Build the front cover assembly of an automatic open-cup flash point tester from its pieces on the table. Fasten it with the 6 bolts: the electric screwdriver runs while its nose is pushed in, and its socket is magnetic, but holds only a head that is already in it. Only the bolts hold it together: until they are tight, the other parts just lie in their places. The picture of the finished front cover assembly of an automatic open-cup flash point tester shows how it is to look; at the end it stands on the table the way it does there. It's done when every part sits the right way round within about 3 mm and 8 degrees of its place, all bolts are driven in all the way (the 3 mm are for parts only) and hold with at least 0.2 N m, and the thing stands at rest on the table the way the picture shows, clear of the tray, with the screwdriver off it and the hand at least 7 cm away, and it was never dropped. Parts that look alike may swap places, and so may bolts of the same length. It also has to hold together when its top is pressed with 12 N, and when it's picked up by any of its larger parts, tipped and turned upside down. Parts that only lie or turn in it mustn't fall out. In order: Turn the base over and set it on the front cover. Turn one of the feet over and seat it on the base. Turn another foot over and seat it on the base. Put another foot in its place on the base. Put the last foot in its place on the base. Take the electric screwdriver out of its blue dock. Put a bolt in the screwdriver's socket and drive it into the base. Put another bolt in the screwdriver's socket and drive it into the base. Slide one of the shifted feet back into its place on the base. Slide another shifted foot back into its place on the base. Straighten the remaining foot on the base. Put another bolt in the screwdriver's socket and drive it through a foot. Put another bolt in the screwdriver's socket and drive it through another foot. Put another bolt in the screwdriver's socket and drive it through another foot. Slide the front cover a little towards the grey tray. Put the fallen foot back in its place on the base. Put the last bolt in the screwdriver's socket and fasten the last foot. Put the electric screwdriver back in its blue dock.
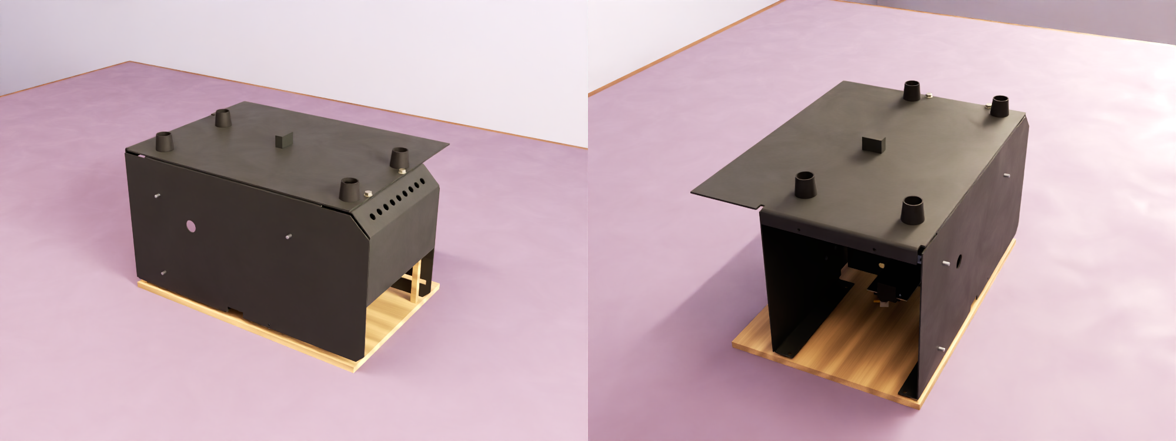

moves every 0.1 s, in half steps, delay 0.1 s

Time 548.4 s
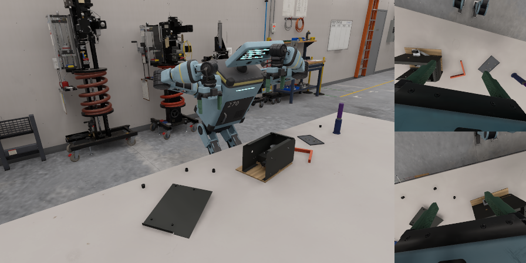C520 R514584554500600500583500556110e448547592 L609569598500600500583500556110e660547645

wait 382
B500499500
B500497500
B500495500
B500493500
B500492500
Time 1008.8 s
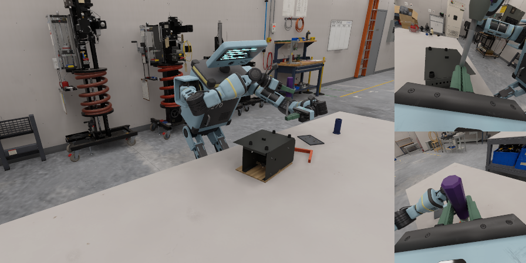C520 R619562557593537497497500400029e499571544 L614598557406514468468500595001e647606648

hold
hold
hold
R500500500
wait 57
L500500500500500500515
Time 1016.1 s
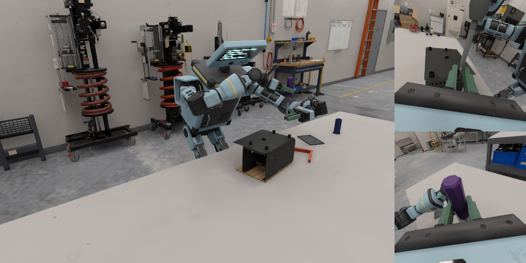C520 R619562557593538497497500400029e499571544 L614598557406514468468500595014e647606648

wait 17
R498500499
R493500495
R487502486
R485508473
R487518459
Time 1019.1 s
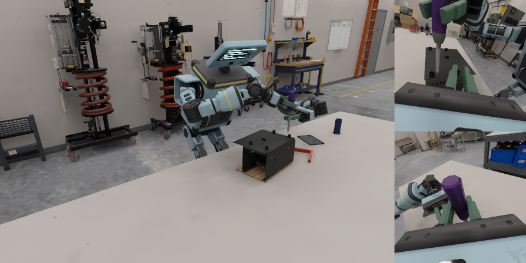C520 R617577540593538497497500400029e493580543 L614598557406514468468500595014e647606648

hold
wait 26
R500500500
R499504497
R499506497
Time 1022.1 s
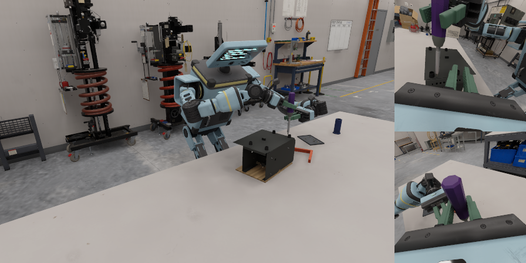C520 R617578540593538497497500400029e492580543 L614598557406514468468500595014e647606648

R498506499
R498504499
R498502499
R500502500
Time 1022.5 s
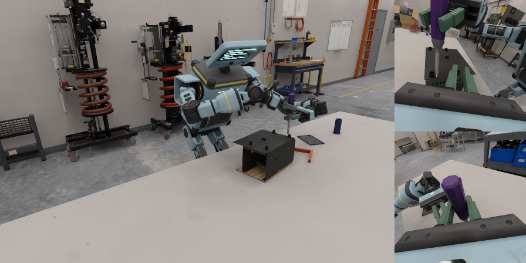C520 R617579540593538497497500400029e492581543 L614598557406514468468500595014e647606648

R499504502
R499504502
R499504502
R500504500
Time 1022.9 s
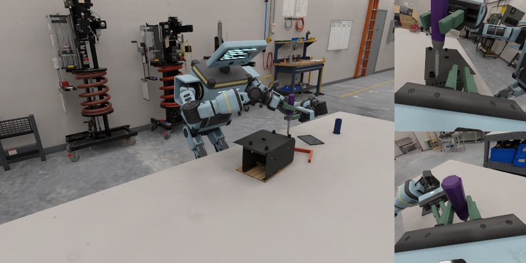C520 R617580540593537497497500400029e492581543 L614598557406514468468500595014e647606648

R500500500
hold
hold
hold
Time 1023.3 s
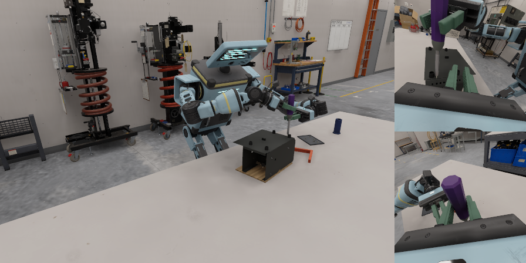C520 R617580540593537497497500400029e492582543 L614598557406514468468500595014e647606648

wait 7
R497500501
R496500499
hold
R497502498
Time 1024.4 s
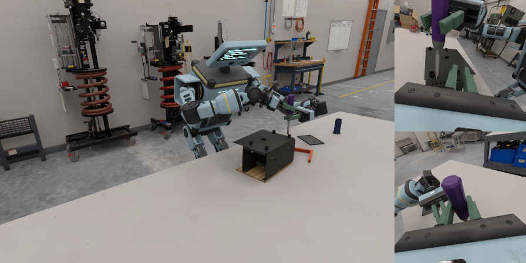C520 R616580540593537497497500400029e491582543 L614598557406514468468500595014e647606648

R499502497
R501502498
R502500501
R499500502
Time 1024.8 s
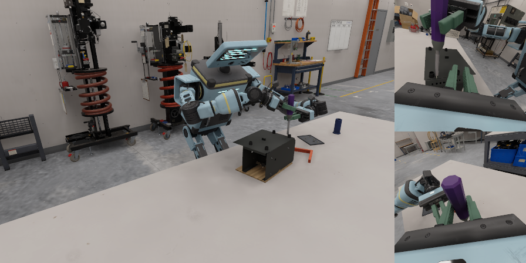C520 R616580540593537498497501400029e491582543 L614598557406514468468500595014e647606648

R497500501
R497500498
R498500496
R501500496
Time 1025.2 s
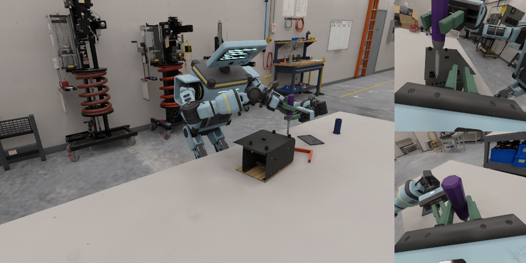C520 R616580540593537497497500400029e491582543 L614598557406514468468500595014e647606648

R502502501
R501500503
R498500503
R496500502
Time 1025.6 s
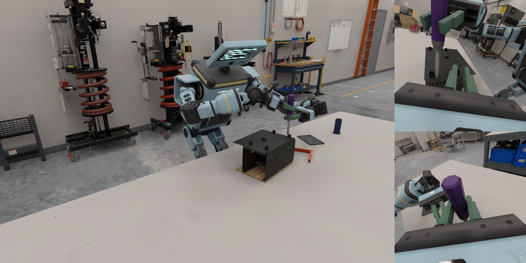C520 R617580540593537497497500400029e492582543 L614598557406514468468500595014e647606648

R498500499
hold
hold
hold
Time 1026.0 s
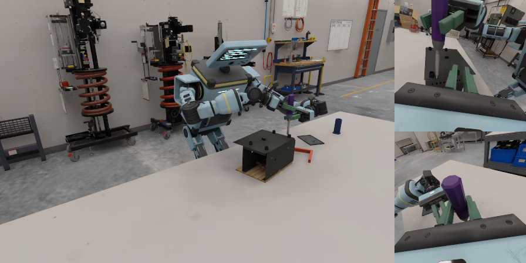C520 R616580540593537497497500400029e491582543 L614598557406514468468500595014e647606648

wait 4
Re527570517
hold
hold
R499502497
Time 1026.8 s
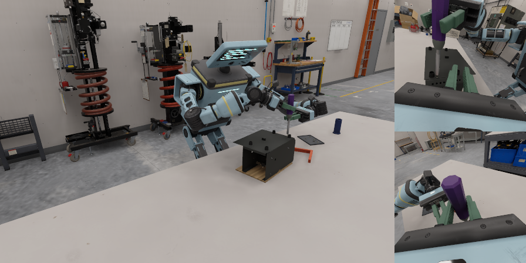C520 R616580540593537497497500400029e495591545 L614598557406514468468500595014e647606648

R498502499
R499502497
R502500497
hold
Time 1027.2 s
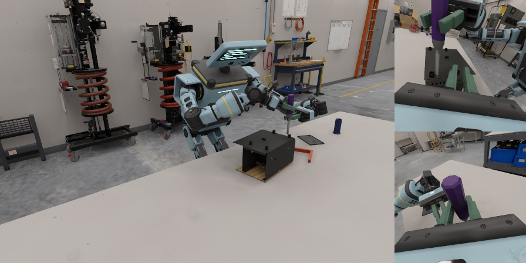C520 R616580539593537498497501400029e495591546 L614598557406514468468500595014e647606648

R502500504
R499500504
R496500502
R497500498
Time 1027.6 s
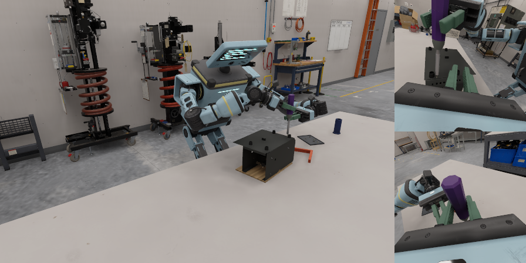C520 R616580540593537497497500400029e495590546 L614598557406514468468500595014e647606648

R501498496
R503500495
R504500501
R501500506
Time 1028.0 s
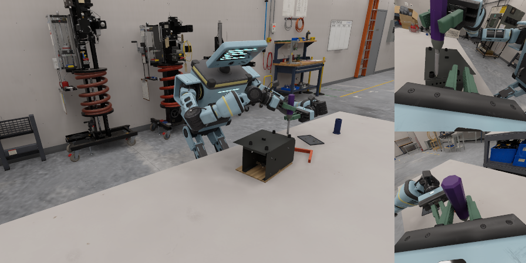C520 R616580539593538497497500400029e495590546 L614598557406514468468500595014e647606648

R497500505
R494500501
R498500496
R502500494
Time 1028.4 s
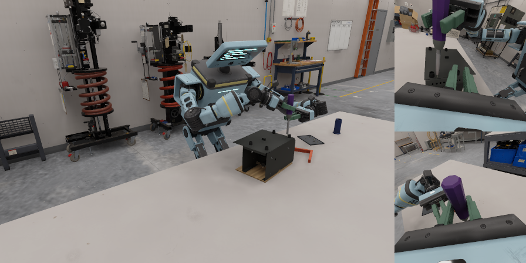C520 R616580540593537497497500400029e495591545 L614598557406514468468500595014e647606648

R502500497
R502500501
R501500503
R501500503
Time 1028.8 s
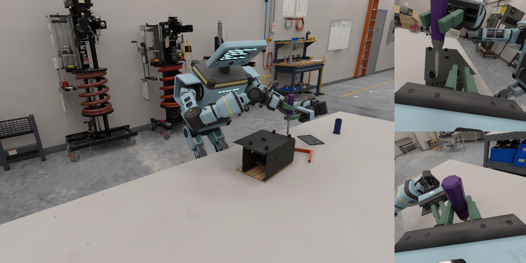C520 R616580539593538497497500400029e495590545 L614598557406514468468500595014e647606648

hold
hold
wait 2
Re521540515
hold
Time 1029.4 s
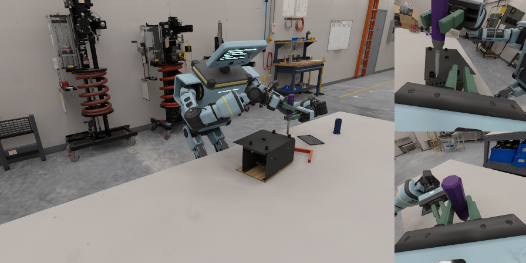C520 R616580539593538497497500400029e495590546 L614598557406514468468500595014e647606648

hold
hold
hold
R503500499
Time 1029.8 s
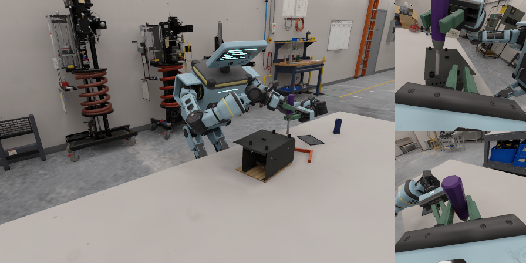C520 R616580540593538498497500400029e498595547 L614598557406514468468500595014e647606648

hold
R499502502
hold
R497500498
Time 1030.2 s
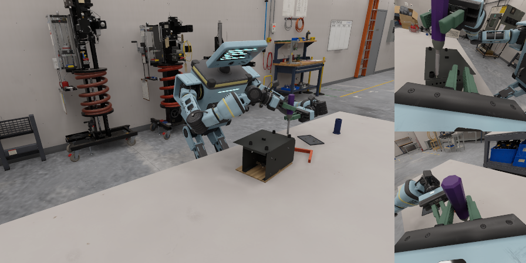C520 R616580540593537497497500400029e498595547 L614598557406514468468500595014e647606648

hold
R502502497
R503500499
R502500504
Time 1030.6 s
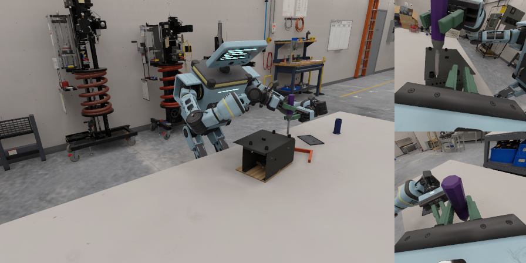C520 R616580539593537498497500400029e497596547 L614598557406514468468500595014e647606648

R501500503
R497500501
R497500498
R501500496
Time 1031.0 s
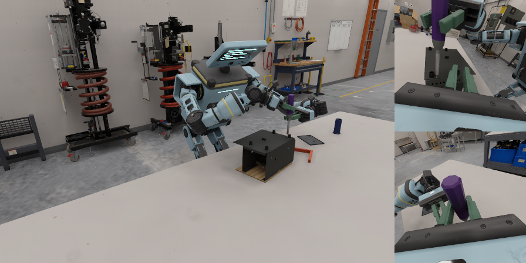C520 R616580540593538497497500400029e497596547 L614598557406514468468500595014e647606648

R502500497
R503500502
R502500504
R499500502
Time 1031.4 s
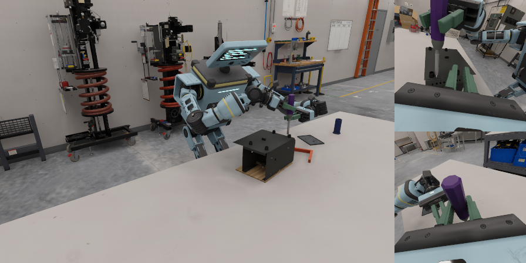C520 R617580540593538497497500400029e498595547 L614598557406514468468500595014e647606648

hold
hold
hold
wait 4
Re512520511
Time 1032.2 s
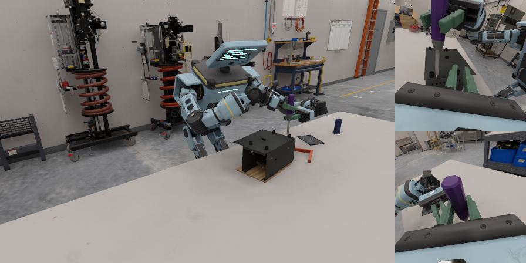C520 R616580540593537497497500400029e498596547 L614598557406514468468500595014e647606648

hold
hold
hold
hold
R499500502
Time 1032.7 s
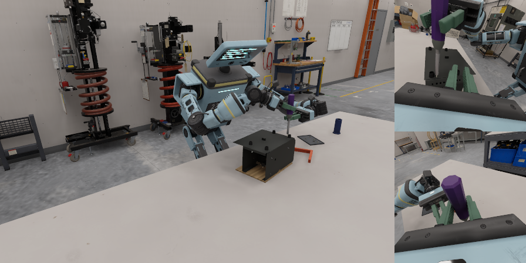C520 R616580540593538497497500400029e499598549 L614598557406514468468500595014e647606648

R498500499
hold
R499500497
R503500499
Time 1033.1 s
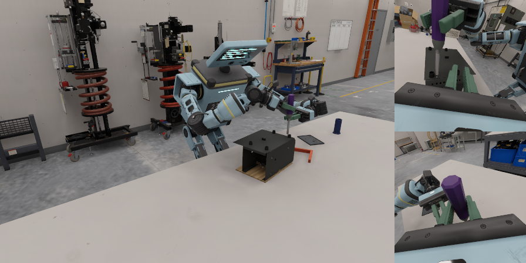C520 R616580540593537498497500400029e499598549 L614598557406514468468500595014e647606648

hold
R501500503
R497500501
hold
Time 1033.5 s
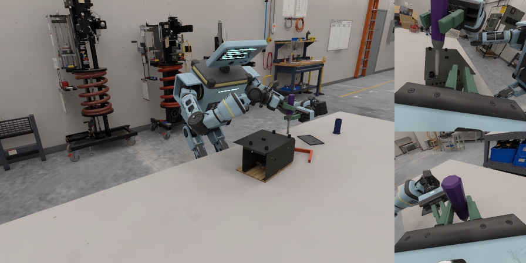C520 R616580540593538497497500400029e499598549 L614598557406514468468500595014e647606648

R499500497
R502500497
R503500499
R502500504
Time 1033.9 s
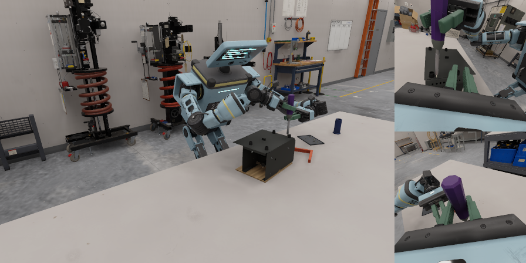C520 R616580539593538498497500400029e499598549 L614598557406514468468500595014e647606648

R499500504
R496500502
hold
R501500498
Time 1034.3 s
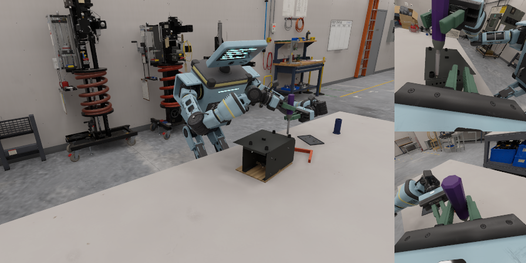C520 R616580540593537497497500400029e499598549 L614598557406514468468500595014e647606648

hold
hold
hold
hold
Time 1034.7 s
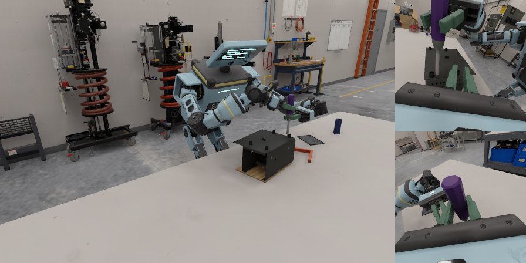C520 R616580540593538497497500400029e499598549 L614598557406514468468500595014e647606648

hold
hold
Re507514505
hold
hold
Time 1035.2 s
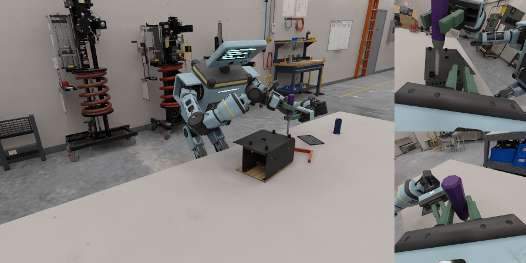C520 R616580540593538497497500400029e500599549 L614598557406514468468500595014e647606648

hold
R500494500
R500486500
R499484502
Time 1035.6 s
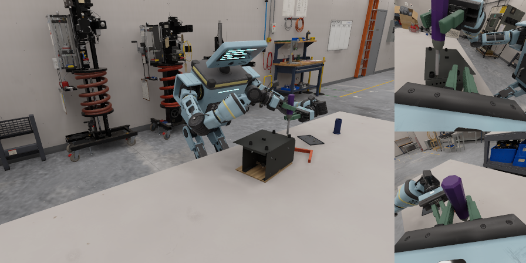C520 R616580540593538497497500400029e500599549 L614598557406514468468500595014e647606648

hold
hold
hold
hold
hold
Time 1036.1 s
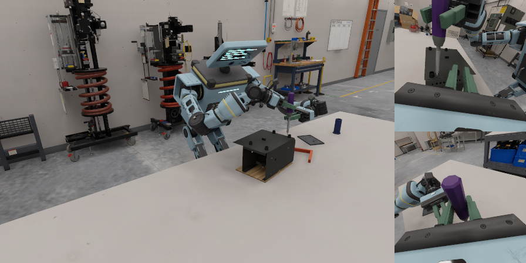C520 R616578540593538497497500400029e500598549 L614598557406514468468500595014e647606648

hold
hold
hold
hold
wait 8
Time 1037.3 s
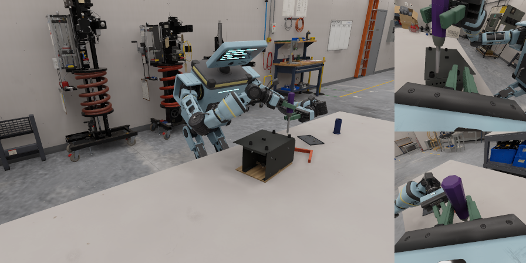C520 R616578540593538497497500400029e500598549 L614598557406514468468500595014e647606648

hold
hold
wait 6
R500502500
R502504501
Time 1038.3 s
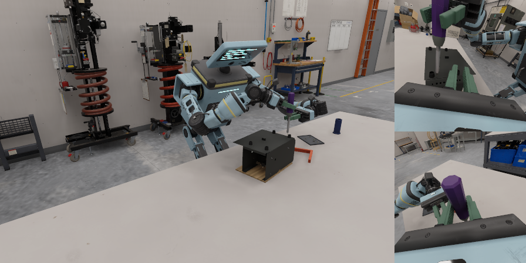C520 R616578540593538497497500400029e500598549 L614598557406514468468500595014e647606648

R502504501
R500504500
R500504500
R500504500
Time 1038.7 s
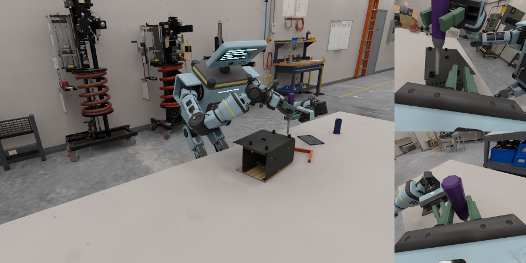C520 R616579540593538497497500400029e500599549 L614598557406514468468500595014e647606648

R500504500
R500504500
R499504502
R499506502
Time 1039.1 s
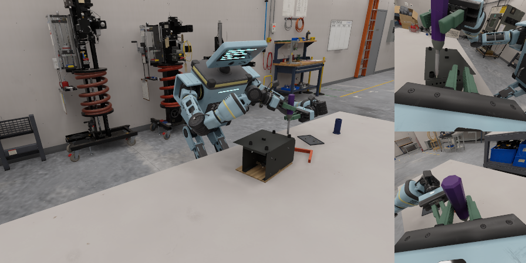C520 R617580540593537497497500400029e500600549 L614598557406514468468500595014e647606648

R500500500
hold
hold
hold
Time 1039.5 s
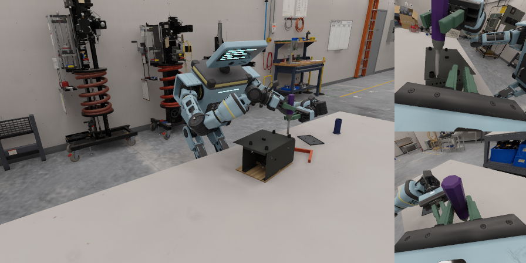C520 R616580540593537497497500400029e500600549 L614598557406514468468500595014e647606648

hold
hold
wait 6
R503500499
hold
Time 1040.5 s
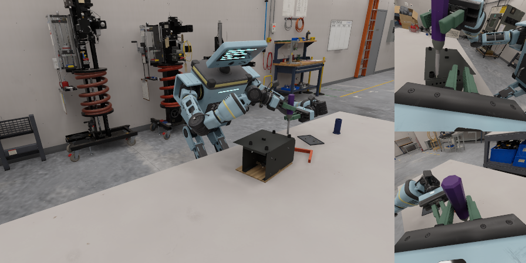C520 R617580540593537497497500400029e500600549 L614598557406514468468500595014e647606648

R501502503
R498500503
R497500501
R498500496
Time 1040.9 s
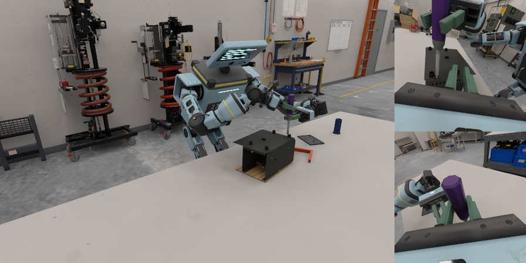C520 R617580540593537497497500400029e500600549 L614598557406514468468500595014e647606648

R501502496
R503502499
R503500502
R499498504
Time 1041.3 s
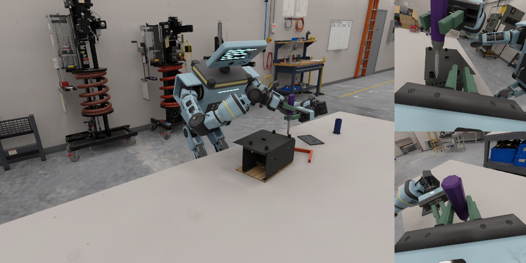C520 R617580540593537498497500400029e500600549 L614598557406514468468500595014e647606648

R496500502
R496500499
R499500494
R501502496
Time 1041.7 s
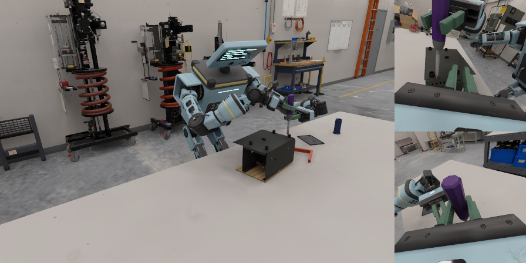C520 R616580540593537497497500400029e500600549 L614598557406514468468500595014e647606648

R500502500
R501502503
hold
hold
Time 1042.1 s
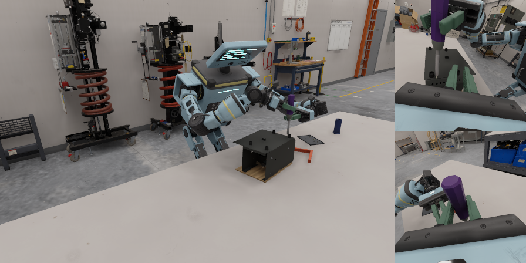C520 R617580540593537497497500400029e500600549 L614598557406514468468500595014e647606648

hold
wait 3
Re505506503
hold
hold
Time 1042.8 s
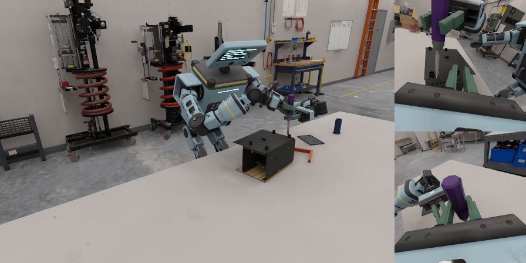C520 R617580540593537497497500400029e501601550 L614598557406514468468500595014e647606648

hold
R503500499
hold
R500498500
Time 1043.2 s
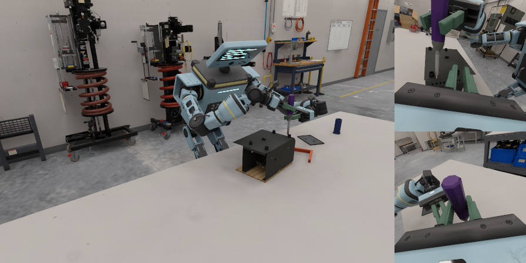C520 R617580540593538497497500400029e501601550 L614598557406514468468500595014e647606648

hold
hold
R501498498
R502500501
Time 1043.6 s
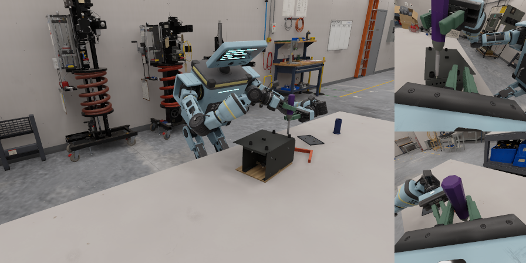C520 R617580540593538497497500400029e501601550 L614598557406514468468500595014e647606648

hold
R497500501
hold
hold
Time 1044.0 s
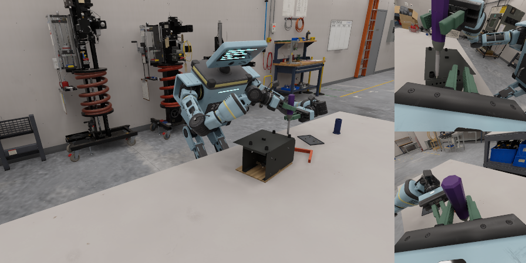C520 R617580540593537497497500400029e501601550 L614598557406514468468500595014e647606648

R503500499
hold
R500500500
hold
